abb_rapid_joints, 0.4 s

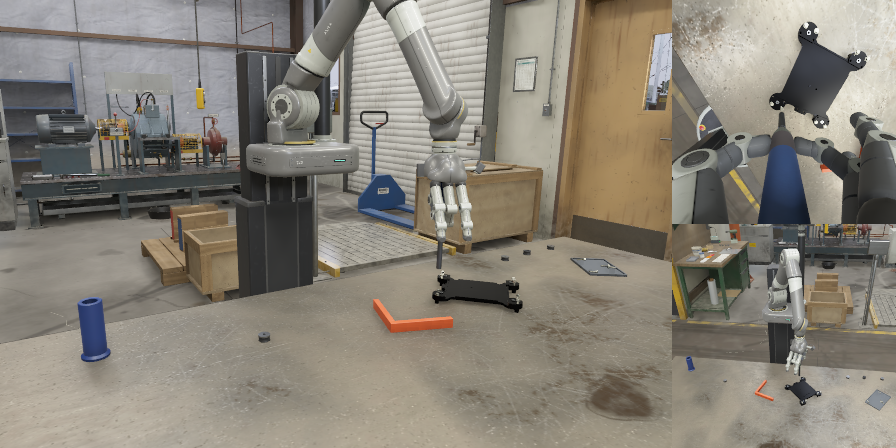R joints -34 30 -8 121 -1 32 37, 471 207 159, 3 1 -100, 91 -42 2, 23, tips 0 -26 157, 30 95 177, 0 20 160, -30 95 176. Torso joints 815. Base. Camera 1361 -598 426, -85 48 -22, 49 87 0
MoveAbsJ [-33.7,29.6,-7.7,121.2,-0.8,32.3,37.0], vmax, fine, tool0;
g_MoveTo 22.6;
Set_thumb [0.0,-25.9,157.2];
Set_index [30.3,94.8,176.6];
Set_middle [0.0,20.0,159.8];
Set_ring [-30.3,94.7,176.3];
Set_torso [814.7];
Set_base [0.0,0.0,0.0];

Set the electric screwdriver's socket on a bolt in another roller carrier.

MoveAbsJ [-21.3,29.2,-1.4,124.1,14.8,28.0,18.1], vmax, fine, tool0;
g_MoveTo 7.7;
Set_thumb [0.0,-10.7,149.7];
Set_index [30.3,94.7,176.6];
Set_middle [0.0,-5.2,145.3];
Set_ring [-30.3,94.7,176.2];
Set_base [0.2,0.0,0.0];
